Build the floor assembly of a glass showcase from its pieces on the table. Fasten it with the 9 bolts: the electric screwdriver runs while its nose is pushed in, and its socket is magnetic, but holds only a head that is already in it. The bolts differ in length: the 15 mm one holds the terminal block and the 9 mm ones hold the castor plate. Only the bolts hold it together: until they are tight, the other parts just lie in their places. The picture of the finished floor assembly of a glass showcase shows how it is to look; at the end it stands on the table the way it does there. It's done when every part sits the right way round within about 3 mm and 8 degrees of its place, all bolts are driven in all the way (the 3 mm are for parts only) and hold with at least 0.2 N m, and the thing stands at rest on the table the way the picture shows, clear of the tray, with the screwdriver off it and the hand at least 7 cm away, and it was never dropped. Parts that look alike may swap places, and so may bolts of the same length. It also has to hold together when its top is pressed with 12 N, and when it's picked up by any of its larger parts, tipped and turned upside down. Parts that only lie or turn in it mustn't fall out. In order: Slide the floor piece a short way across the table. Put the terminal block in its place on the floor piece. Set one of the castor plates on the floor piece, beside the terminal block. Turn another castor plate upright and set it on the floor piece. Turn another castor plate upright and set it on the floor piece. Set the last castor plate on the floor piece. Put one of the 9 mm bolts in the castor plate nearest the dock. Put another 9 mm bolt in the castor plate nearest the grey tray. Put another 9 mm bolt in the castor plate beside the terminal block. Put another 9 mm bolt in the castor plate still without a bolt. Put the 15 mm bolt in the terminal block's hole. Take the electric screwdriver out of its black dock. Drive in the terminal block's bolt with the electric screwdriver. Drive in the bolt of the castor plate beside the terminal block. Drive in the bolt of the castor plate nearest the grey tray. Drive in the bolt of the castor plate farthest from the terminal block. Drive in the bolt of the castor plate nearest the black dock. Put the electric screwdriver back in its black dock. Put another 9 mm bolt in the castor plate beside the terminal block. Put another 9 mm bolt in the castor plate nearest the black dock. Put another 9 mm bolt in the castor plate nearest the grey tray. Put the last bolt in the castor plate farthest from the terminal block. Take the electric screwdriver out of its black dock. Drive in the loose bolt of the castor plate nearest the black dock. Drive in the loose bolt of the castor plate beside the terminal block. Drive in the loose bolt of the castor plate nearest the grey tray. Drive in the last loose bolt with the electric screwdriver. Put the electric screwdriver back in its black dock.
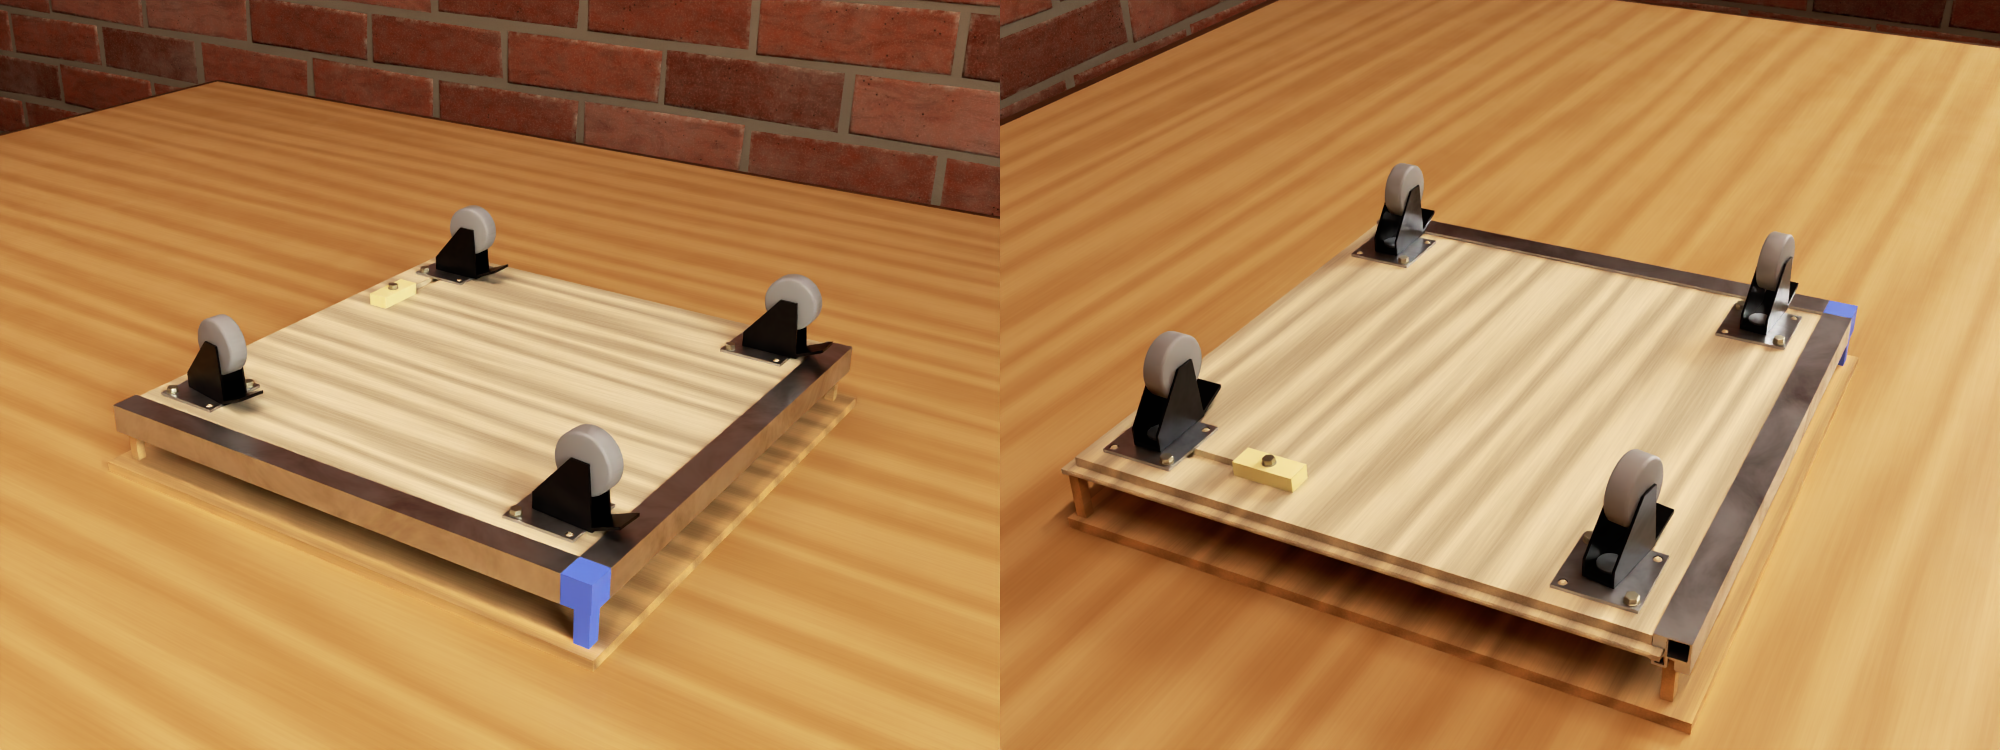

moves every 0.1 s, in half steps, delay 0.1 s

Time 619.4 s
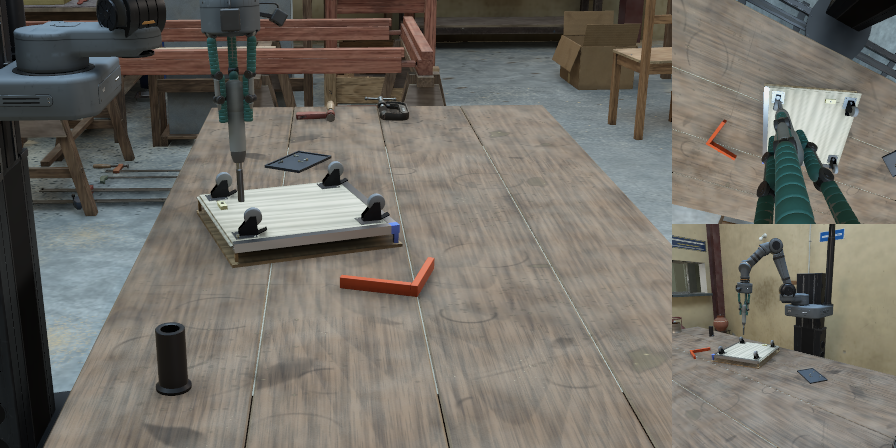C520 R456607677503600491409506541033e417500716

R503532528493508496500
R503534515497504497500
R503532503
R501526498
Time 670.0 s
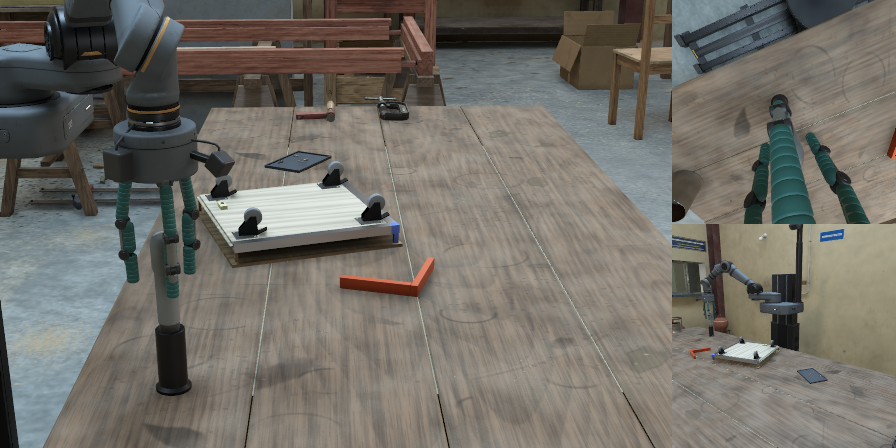C520 R445630547500600502462498593070e424526592

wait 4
R498500499
R498498499
R500496500
R500494500
R500484500
R500472500
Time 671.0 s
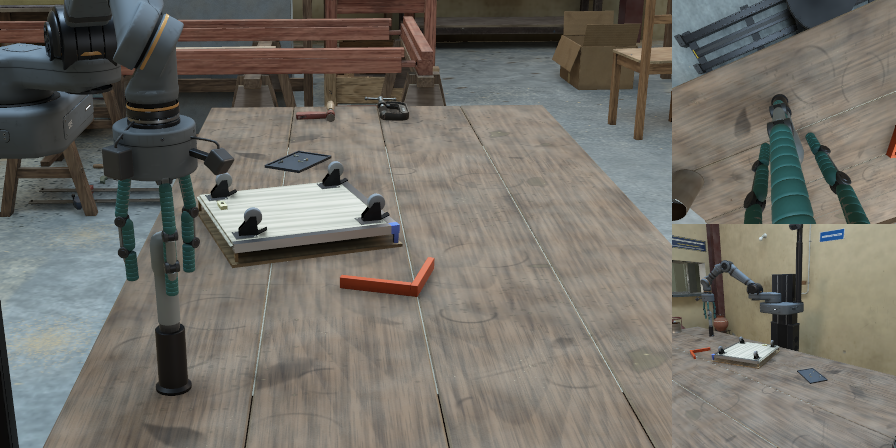C520 R445629547500600502462498593070e424526592

R500458500
R500446500
R498436499
R498434499
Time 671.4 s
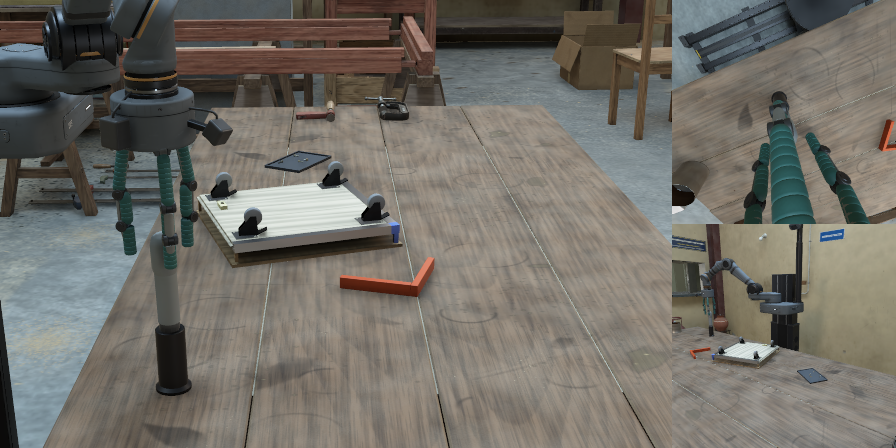C520 R445619547500600502462498593070e423522595

R500440500
R503448500
R502462501
R502478501
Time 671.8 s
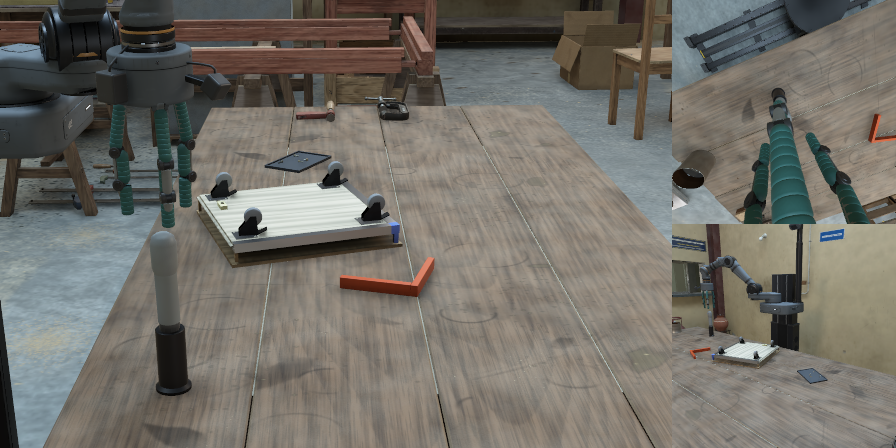C520 R445606547500600502462498593070e421517597

R502490501
hold
R500500500
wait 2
B500502500
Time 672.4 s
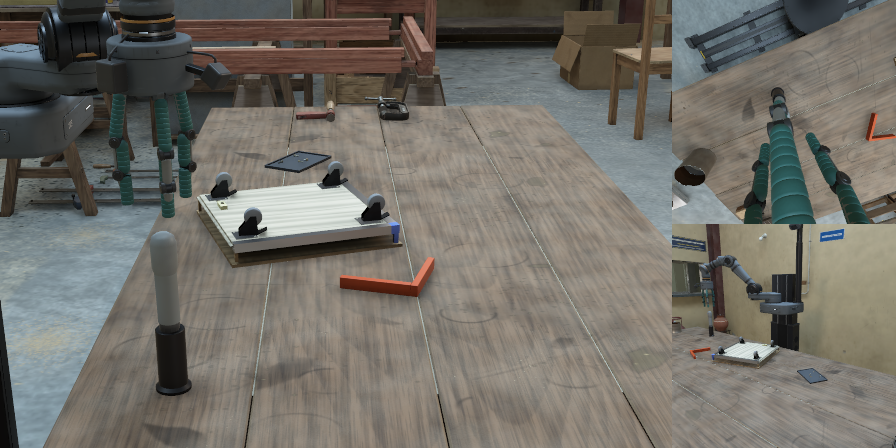C520 R446604547500600502462498592070e420517598

B500506500
B500511500
B500516500
B500521500
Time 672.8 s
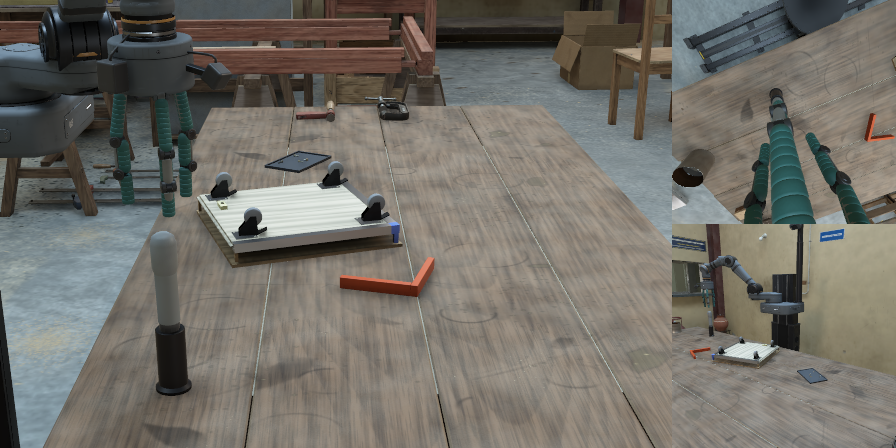C520 R445604550500600502462498592070e420517600

B500526500
B500531500
B500536500
B500541499
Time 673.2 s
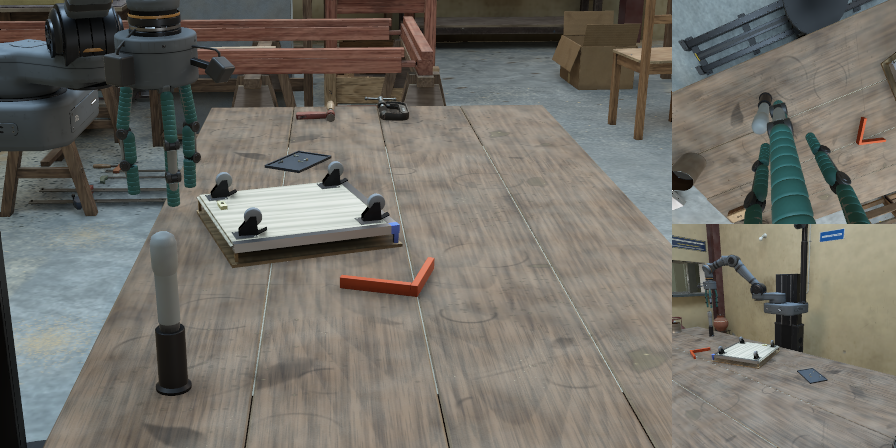C520 R445604561500600502462498592070e420517611

B500545499
B500548500
B500552500
B500556500
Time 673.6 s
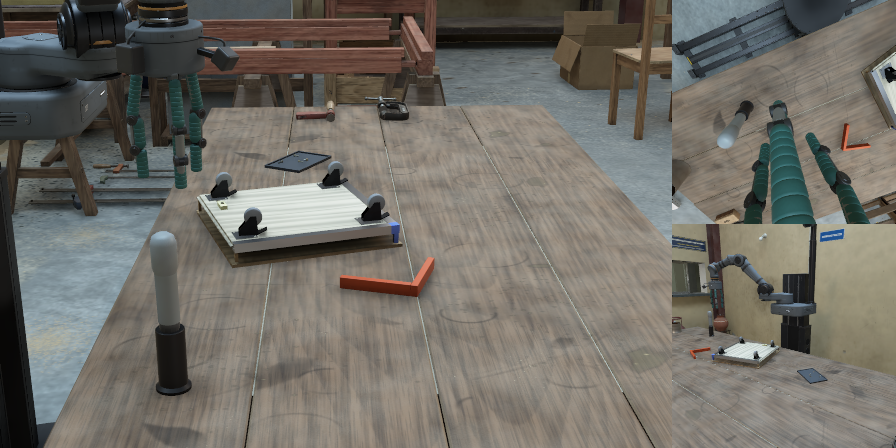C520 R445604580500600502462498593070e420517631

B500559499
B500562499
B500564500
B500566500
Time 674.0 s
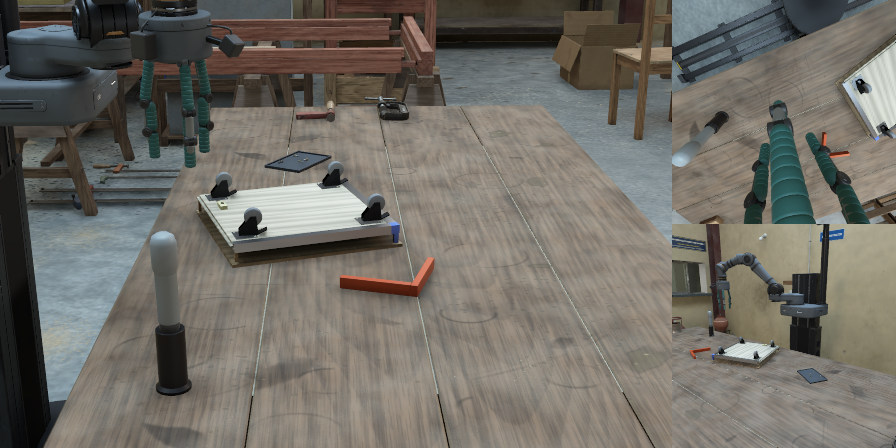C520 R444604606500600502462498593070e419517657

B500569500
B499571499
B499571499
B500572500
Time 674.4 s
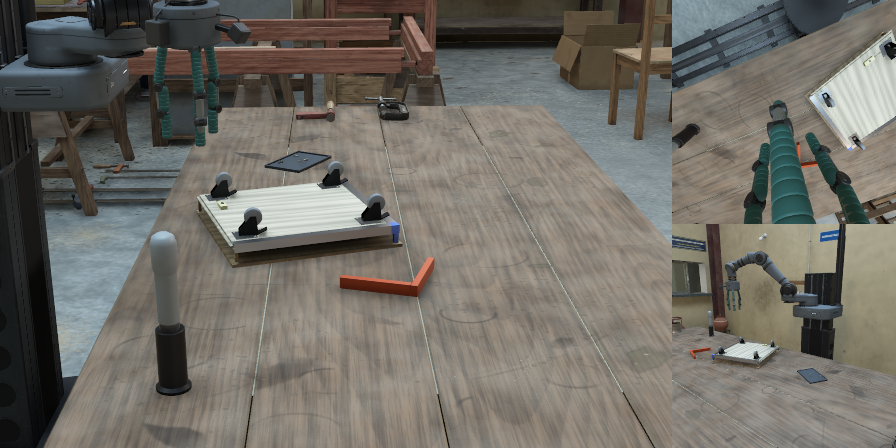C520 R443604637500600502462498593070e418517687

B500573500
B500573499
B500573499
B500572500
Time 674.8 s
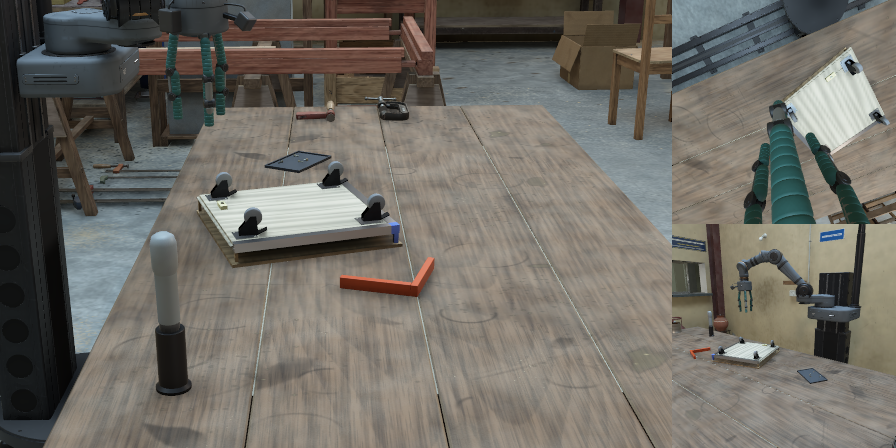C520 R443604669500600502463498593070e418517719

B499571500
B499570499
B500568499
B500566500
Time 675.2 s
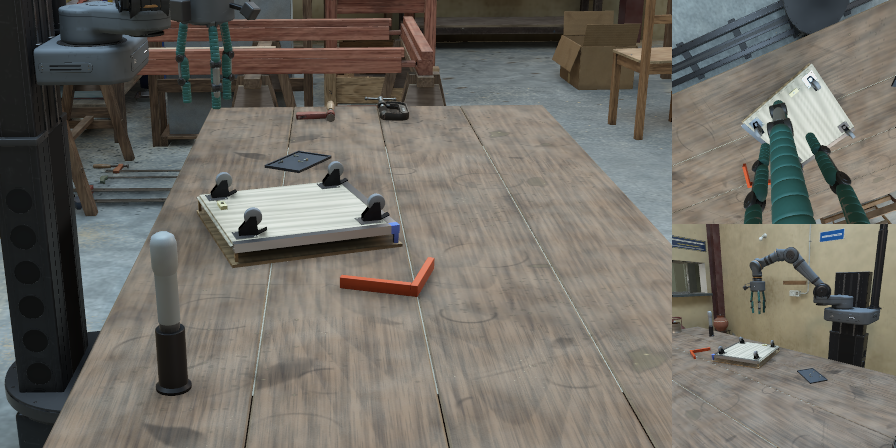C520 R442604701500600502463498593070e417517751

B500563500
B499561499
B499558499
B500554500
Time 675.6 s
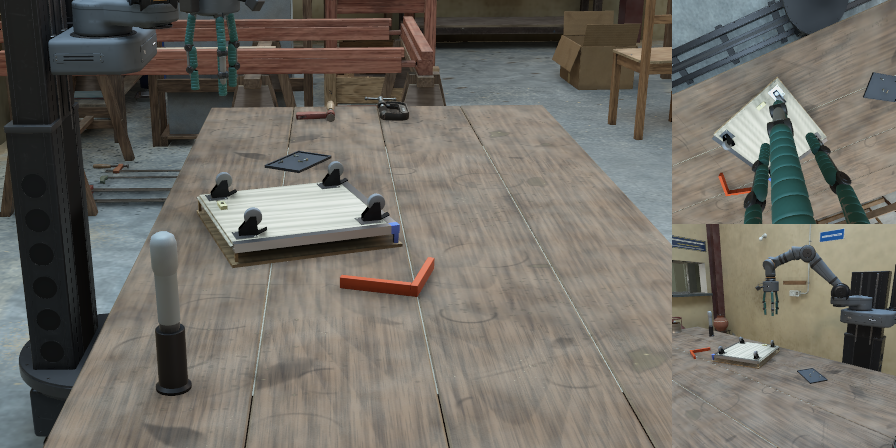C520 R441604729500600502463498593070e416517779

B500551500
B500547500
B499543500
B499538500
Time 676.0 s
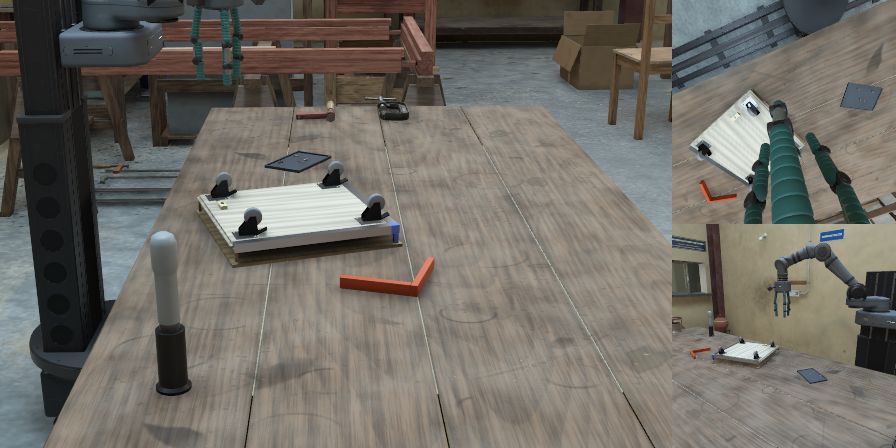C520 R441604752500600502463498593070e416517802

B500534499
B500529499
B500524500
B500519500
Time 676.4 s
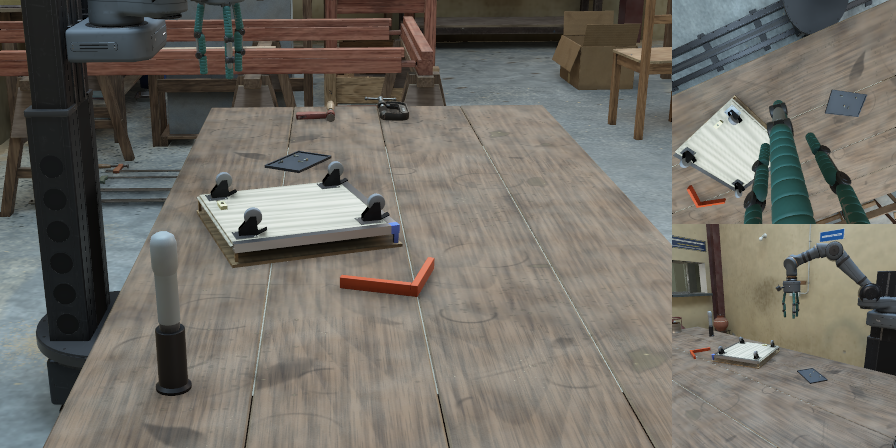C520 R440604767500600502463498593070e415517818

B500515500
B500510500
hold
hold
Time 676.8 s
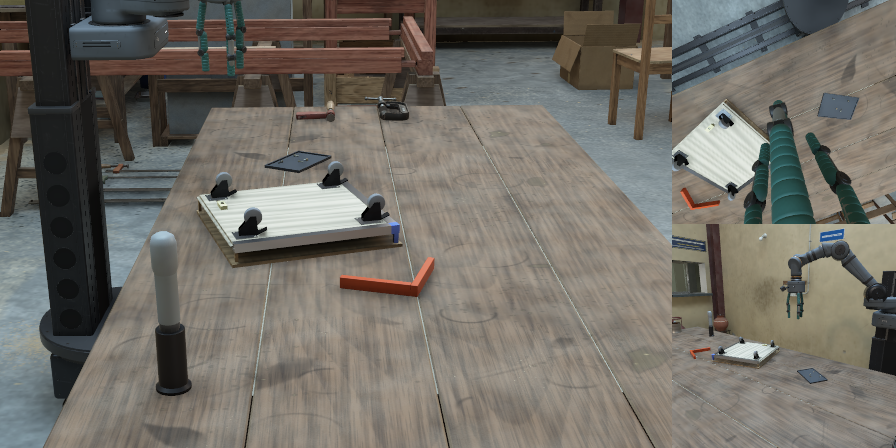C520 R440604774500600502463498593070e415517825

hold
hold
hold
hold
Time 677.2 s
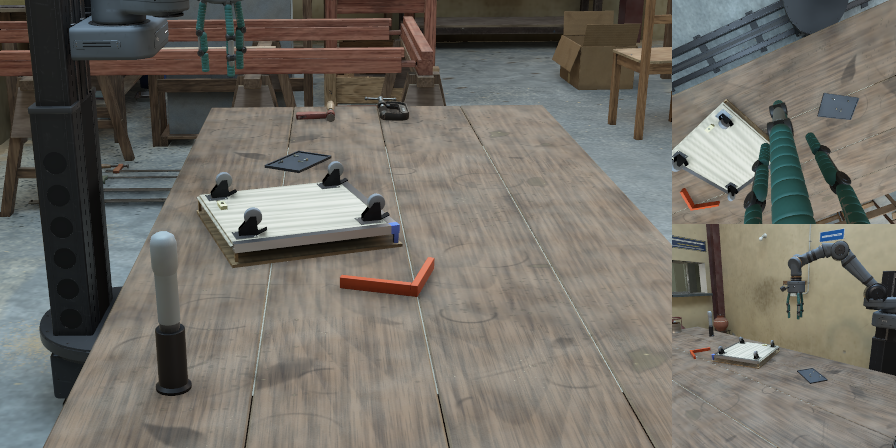C520 R440604774500600502463498593070e415517824

hold
hold
hold
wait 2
R502502501500500500460
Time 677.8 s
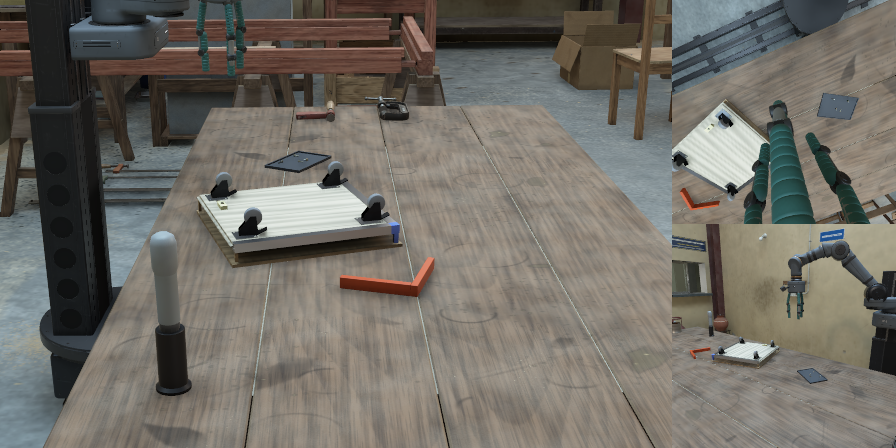C520 R440604774500600502463498593070e415517825

R506506508500498500460
R513514519500496500460
R523522529500494500460
R530532540500490500464
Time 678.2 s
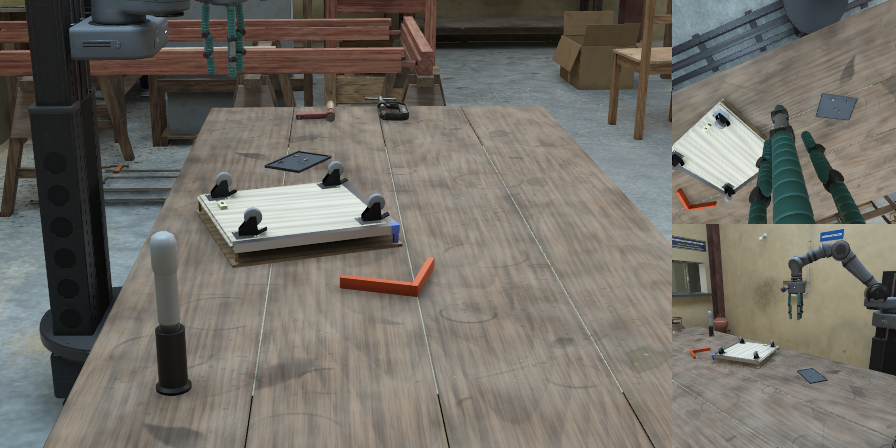C520 R442606776500600502462498592051e416517826

R538542552500488500500
R543548558498486499500
R546552564498484499500
R545552565500484500500
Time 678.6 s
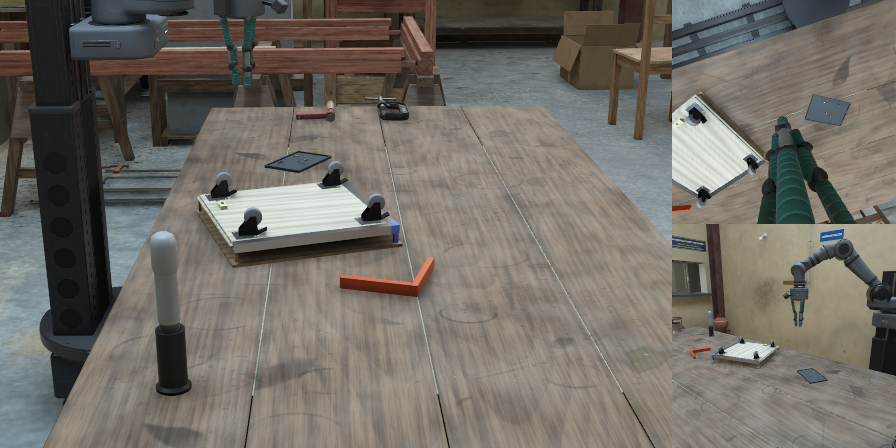C520 R449615787500600502454498589015e422517832

R544552567500484500500
R544552567498486499500
R545550568498486499500
R547550566500484500500
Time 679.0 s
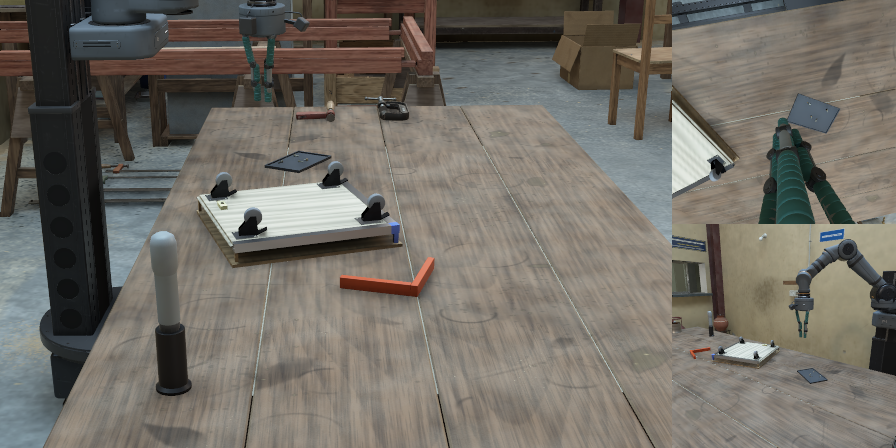C520 R459626801500600502444499583015e430519839

R546552564500484500500
R543554558498486499500
R535558552498488499500
R526562541500490500500
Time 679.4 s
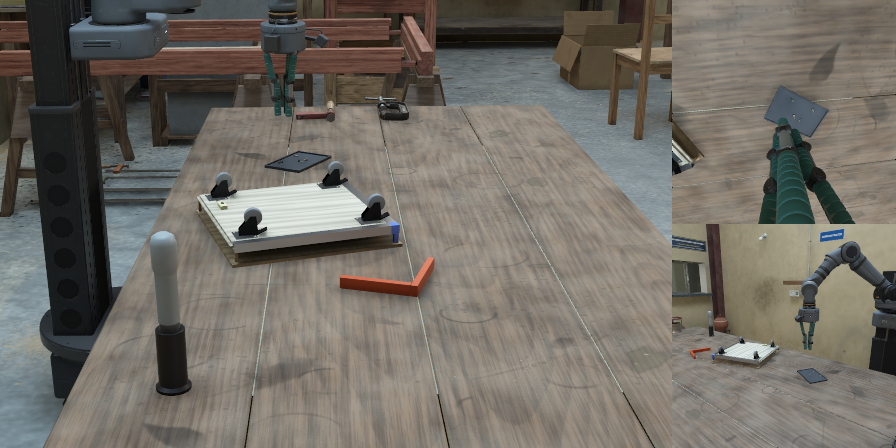C520 R468637814499600501435499576015e439524846

R518566528501494498500
R512568517500496497500
R502564510
R499556504
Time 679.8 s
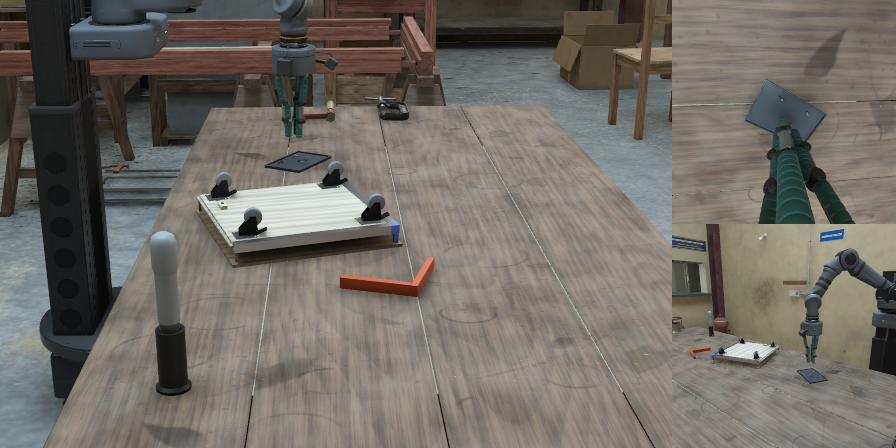C520 R473653822499600501430499572015e446533846

R502544501
R503532500
R502518501
R500508500
